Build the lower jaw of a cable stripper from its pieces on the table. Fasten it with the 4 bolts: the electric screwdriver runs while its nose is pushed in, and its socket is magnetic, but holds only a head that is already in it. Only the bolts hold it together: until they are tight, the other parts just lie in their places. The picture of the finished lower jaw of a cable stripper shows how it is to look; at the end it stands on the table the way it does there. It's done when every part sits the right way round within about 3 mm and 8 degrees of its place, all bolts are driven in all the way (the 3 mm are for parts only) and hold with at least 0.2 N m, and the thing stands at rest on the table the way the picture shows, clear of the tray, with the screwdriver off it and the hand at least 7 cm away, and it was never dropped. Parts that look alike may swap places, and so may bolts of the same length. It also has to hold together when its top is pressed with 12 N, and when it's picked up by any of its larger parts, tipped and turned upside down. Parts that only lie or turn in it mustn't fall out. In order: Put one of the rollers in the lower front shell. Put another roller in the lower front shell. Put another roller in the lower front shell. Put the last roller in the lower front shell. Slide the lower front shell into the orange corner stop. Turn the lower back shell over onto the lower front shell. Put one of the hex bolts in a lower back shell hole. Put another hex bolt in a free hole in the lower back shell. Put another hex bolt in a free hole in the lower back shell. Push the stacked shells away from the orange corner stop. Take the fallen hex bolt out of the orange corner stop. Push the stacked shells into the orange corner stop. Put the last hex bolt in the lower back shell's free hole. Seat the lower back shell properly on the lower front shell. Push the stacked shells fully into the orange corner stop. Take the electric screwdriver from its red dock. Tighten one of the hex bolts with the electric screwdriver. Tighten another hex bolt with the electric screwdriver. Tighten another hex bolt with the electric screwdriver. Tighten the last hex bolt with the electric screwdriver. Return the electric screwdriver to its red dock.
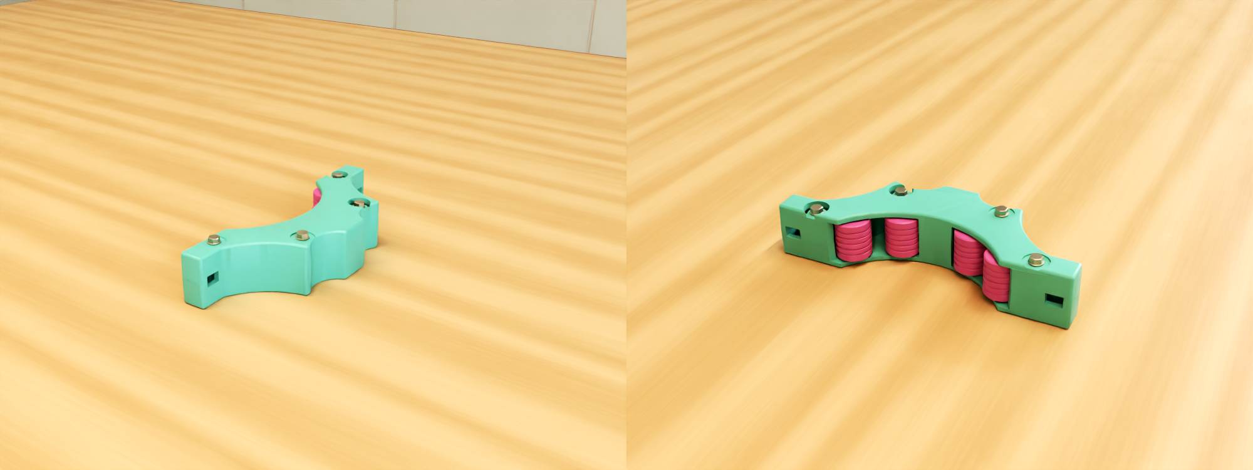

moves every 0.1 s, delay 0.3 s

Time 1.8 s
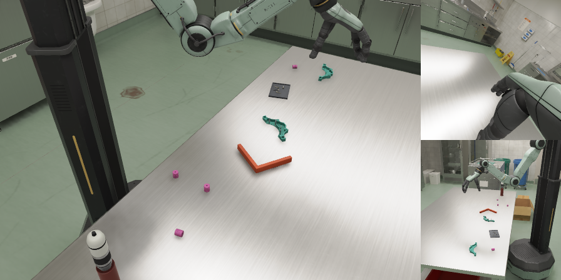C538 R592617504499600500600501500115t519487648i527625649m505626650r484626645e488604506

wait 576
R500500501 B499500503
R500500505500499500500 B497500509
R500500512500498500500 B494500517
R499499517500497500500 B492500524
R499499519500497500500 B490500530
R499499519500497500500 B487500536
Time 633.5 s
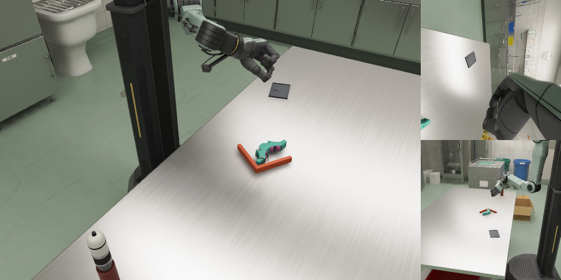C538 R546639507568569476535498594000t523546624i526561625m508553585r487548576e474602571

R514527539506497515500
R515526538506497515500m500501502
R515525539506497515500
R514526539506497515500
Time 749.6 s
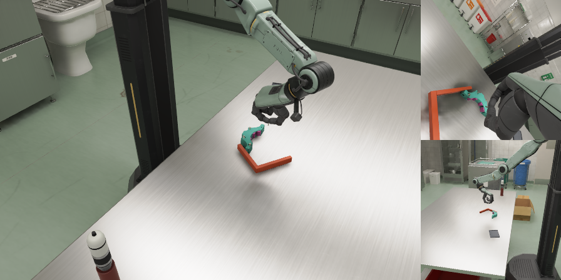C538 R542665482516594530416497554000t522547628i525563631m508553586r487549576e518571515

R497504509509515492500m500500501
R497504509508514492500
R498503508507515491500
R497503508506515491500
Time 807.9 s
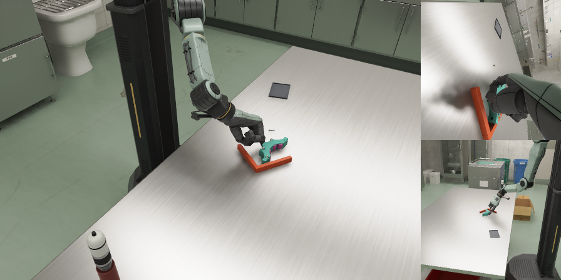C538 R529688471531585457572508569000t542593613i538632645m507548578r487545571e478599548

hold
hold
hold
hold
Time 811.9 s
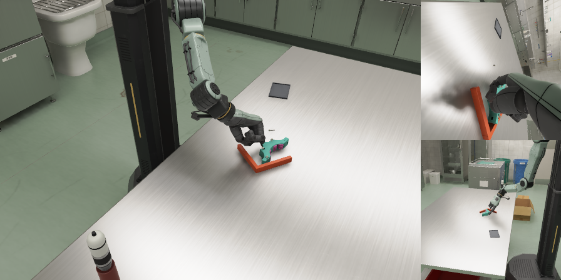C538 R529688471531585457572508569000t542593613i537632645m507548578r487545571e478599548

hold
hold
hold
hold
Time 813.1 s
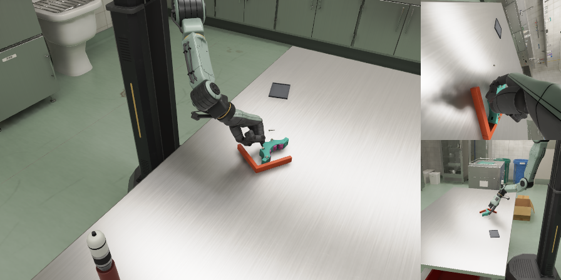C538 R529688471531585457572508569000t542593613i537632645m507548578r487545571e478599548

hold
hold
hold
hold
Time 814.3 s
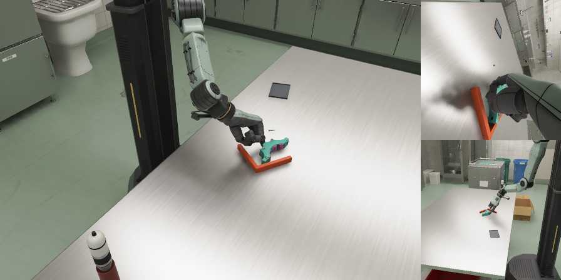C538 R529688471531585457572508569000t542593613i537632645m507548578r487545571e478599548

hold
hold
hold
hold
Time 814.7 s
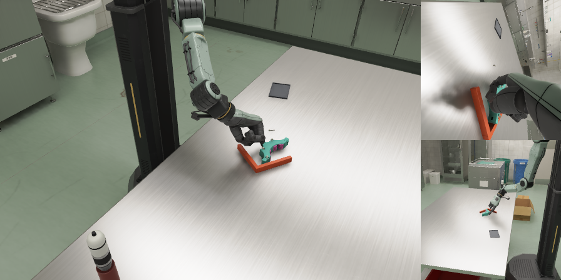C538 R529688471531585457572508569000t542593613i537632645m507548578r487545571e478599548

hold
hold
hold
hold
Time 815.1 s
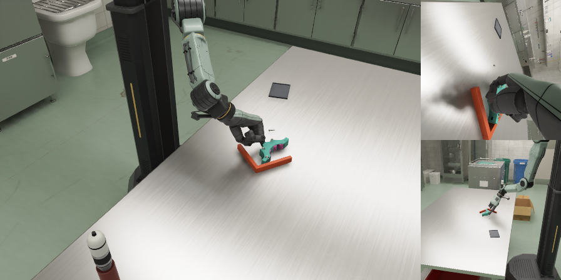C538 R529688471531585457572508569000t542593613i537632645m507548578r487545571e478599548

hold
hold
hold
hold
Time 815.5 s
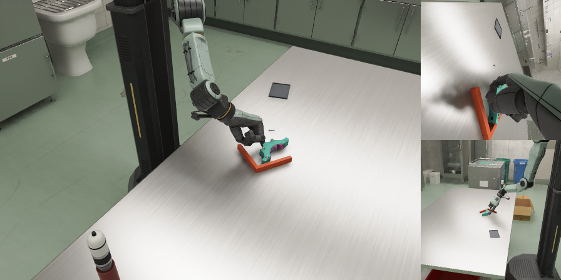C538 R529688471531585457572508569000t542593613i537632645m507548578r487545571e478599548

hold
hold
hold
hold
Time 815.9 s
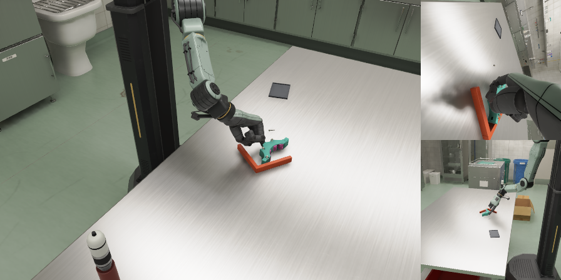C538 R529688471531585457572508569000t542593613i537632645m507548578r487545571e478599548

hold
hold
hold
hold
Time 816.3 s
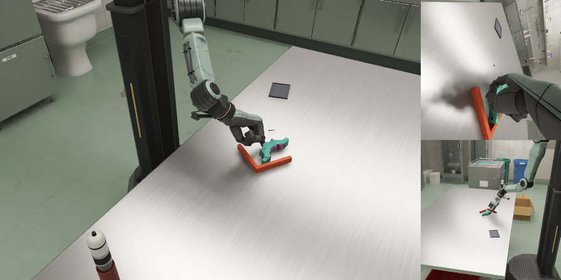C538 R529688471531585457572508569000t542593613i537632645m507548578r487545571e478599548

hold
hold
hold
hold
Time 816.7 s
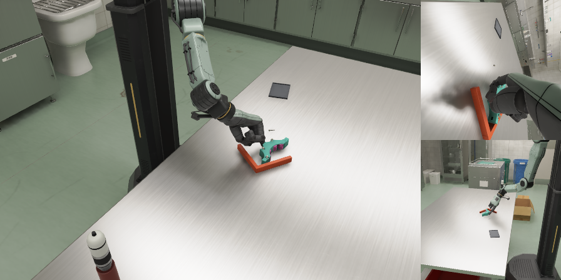C538 R529688471531585457572508569000t542593613i537632645m507548578r487545571e478599548

hold
hold
hold
hold
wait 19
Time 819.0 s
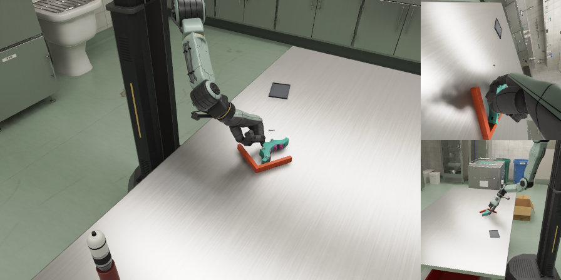C538 R529688471531585457572508569000t542593613i537632645m507548578r487545571e478599548

R500499500
R499499501
R499496502
R498491503
R498486504
R498482504
R498482504
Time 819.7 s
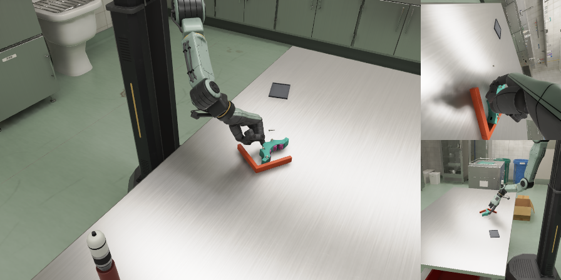C538 R528685472531585457572508569000t542593613i537632645m507548578r487545571e478599550

R498487502
R499492501
hold
hold
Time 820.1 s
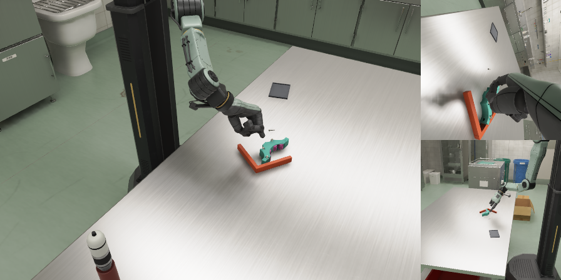C538 R527678473531584457572509569000t542593613i537632645m507548578r487545571e477600554

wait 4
R501499500
R505497500500499502500
R510495501499498505500
R519491503499498508500
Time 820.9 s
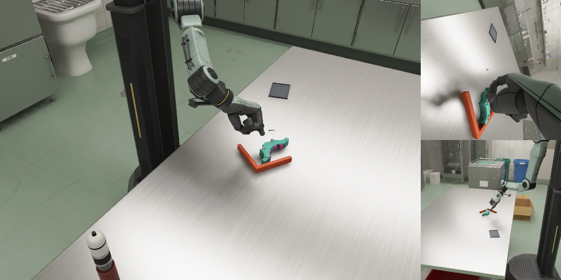C538 R528677473531585457572508569000t542593613i537632645m507548578r487545571e477601555

R527488505500497512500
R534487506500496515500
R538490506499496516500
R539494506498496517500
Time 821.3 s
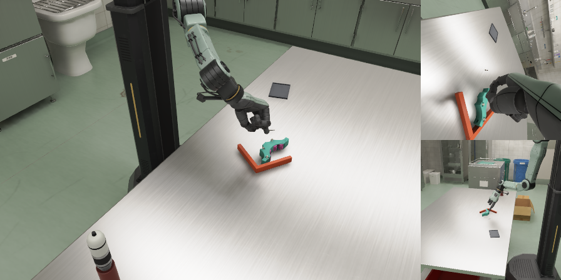C538 R535674475522588457568518571000t542593613i537632645m507548578r487545571e480600554

R537498507498496516500
R531503506499497513500
R524506505499498510500
R515506503499499506500
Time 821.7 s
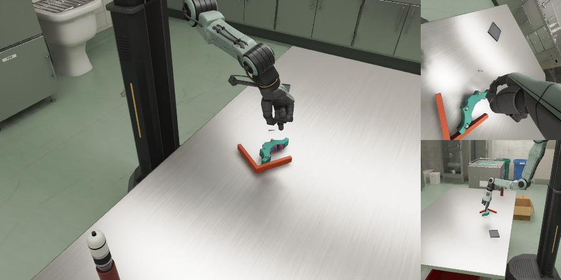C538 R551671477502589455556536574000t542593613i537632645m507548578r487545571e490598548

R507505501
R502503501
hold
R500500500500500500500
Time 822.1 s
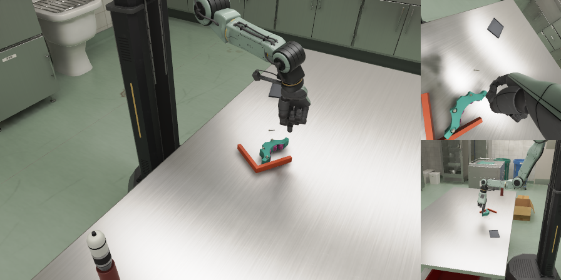C538 R558674479493588453551544574000t542593613i537632645m507548578r487545571e497595545

hold
hold
hold
hold
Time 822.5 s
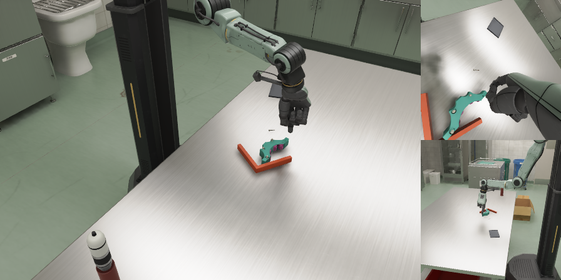C538 R558674479493588453551543574000t542593613i537632645m507548578r487545571e497595545

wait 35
R499503500
R499507499
R499511496
R498515494
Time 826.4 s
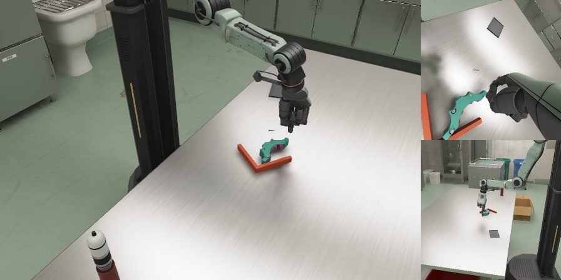C538 R558674479493588454551543574000t542593613i537632645m507548578r487545571e497595545

R497515495
R498511496
R498507496
R497504497
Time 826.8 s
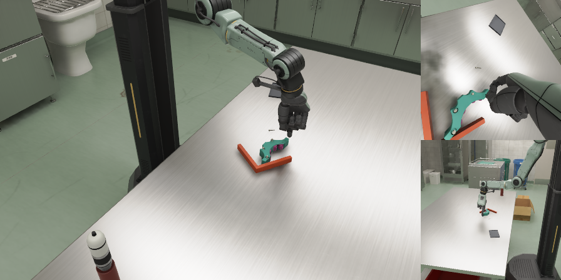C538 R557680477493588454551543575000t542593613i537632645m507548578r487545571e498594542

R497501497
R497501496
R497501495i500499500
R497501494
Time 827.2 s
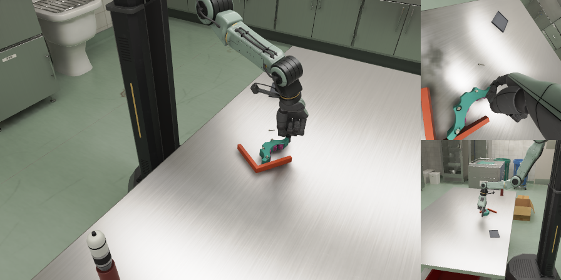C538 R556682475493588454551543575000t542593613i537632645m507548578r487545571e499594541

R497501494i500496501
R497500495
R497500496i500495502
R498499497
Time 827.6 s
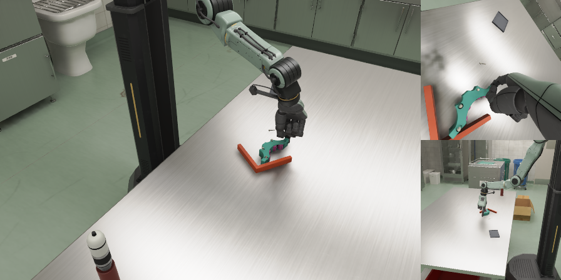C538 R555683473493589454551543575000t542593613i537635644m507548578r487545571e499593539

R501495499
R503490502i500499501
R504484504i500501500
R504478505
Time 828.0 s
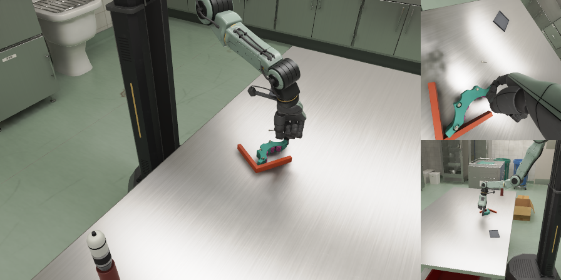C538 R554682472493588454551543575000t542593613i537631645m507548578r487545571e499593539

R503479504i500501499
R502485503
R502492501
R501497500
